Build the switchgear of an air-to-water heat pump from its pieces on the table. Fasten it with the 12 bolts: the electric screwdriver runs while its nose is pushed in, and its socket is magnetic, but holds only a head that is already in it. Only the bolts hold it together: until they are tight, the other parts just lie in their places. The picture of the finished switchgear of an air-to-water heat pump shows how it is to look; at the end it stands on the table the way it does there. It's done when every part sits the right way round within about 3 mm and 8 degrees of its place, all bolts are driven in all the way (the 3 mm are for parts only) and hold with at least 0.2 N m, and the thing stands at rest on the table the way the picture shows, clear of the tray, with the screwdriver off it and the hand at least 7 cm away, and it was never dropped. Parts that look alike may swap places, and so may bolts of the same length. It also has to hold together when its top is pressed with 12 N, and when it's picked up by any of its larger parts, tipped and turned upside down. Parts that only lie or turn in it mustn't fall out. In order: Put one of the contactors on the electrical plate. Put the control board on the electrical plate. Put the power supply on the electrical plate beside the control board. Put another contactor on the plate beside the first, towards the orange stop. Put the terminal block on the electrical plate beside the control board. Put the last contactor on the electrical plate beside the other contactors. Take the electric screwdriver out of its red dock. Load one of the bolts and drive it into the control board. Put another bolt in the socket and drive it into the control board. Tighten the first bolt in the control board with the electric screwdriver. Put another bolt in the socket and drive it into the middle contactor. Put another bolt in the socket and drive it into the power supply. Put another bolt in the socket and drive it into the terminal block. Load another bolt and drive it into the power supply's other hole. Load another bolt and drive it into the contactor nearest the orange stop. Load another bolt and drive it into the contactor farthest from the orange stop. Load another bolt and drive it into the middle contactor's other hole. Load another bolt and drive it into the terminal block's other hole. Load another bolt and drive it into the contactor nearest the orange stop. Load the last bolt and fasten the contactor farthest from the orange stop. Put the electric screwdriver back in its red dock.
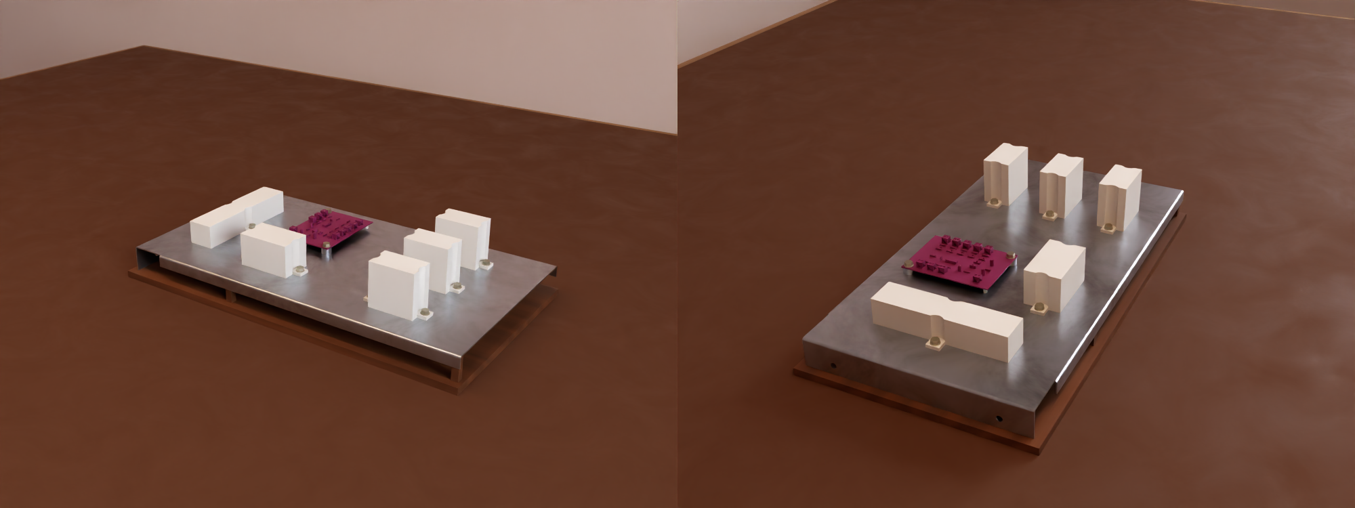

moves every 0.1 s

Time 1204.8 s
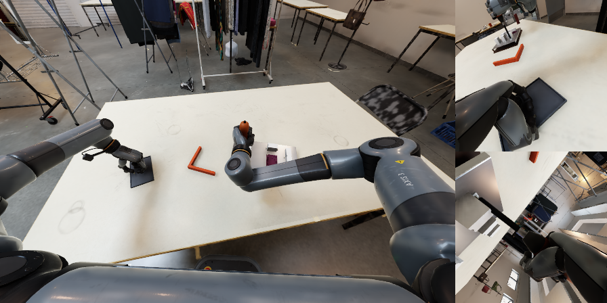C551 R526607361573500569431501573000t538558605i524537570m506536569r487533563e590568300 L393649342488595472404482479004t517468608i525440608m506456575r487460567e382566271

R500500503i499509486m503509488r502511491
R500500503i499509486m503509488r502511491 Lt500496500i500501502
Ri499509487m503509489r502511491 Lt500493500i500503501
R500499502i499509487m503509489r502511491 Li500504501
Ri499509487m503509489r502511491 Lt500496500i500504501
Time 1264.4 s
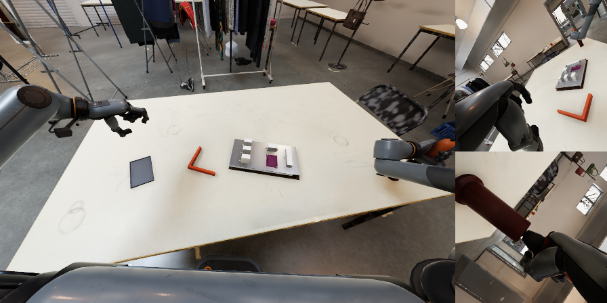C551 R695612328577500436564501577000t538559605i524537569m506536569r487533563e622555269 L419590350525595517426530440028t517484608i527423609m506456575r487459566e375568243

Ri498509487m503509489r502511491
Ri498509487m503509489r502511491
Ri498509486m503509489r502511491
Ri498509486m503509489r502511491
R500500500i498509486m503509489r502511491
R500501500i498509487m503509489r502511491e498499504
R500503500i498509487m503509489r502511491 Le500497499
R500503500i498509487m503509489r502511491
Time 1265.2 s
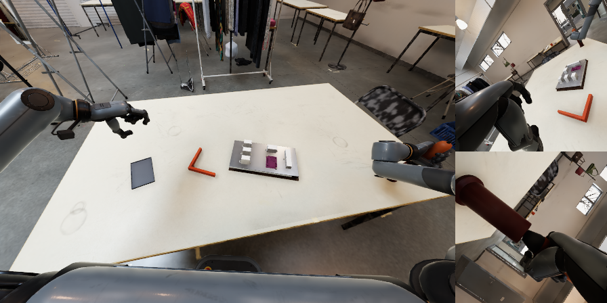C551 R695615328577500436564501577000t538559605i524537570m506536569r487533563e622557270 L419592350525595517426530440028t517484608i527423609m506456575r487459566e375568242

R499504500i498509486m503509489r502511491
R500500499i498509486m503509489r502511491
R500503499i498509487m503509489r502511491
R500503500i498509487m503509489r502511491
R500503500i498509487m503509489r502511491
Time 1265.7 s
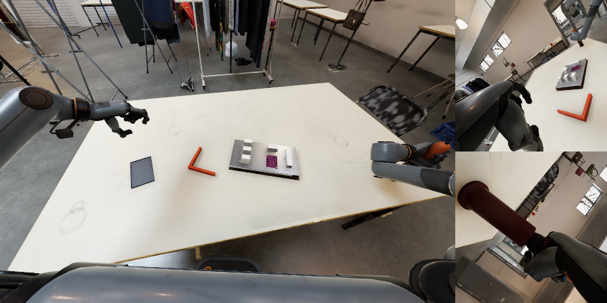C551 R695616328577500436564501577000t538559605i524537570m506536569r487533563e622558270 L419591350525595517426530440028t517484608i527423609m506456575r487459566e375568243

R500503500i498509486m503509489r502511491
R501499500i498509486m503509489r502511491
Ri498509487m503509489r502511491
Ri498509487m503509489r502511491
Ri498509487m503509489r502511491
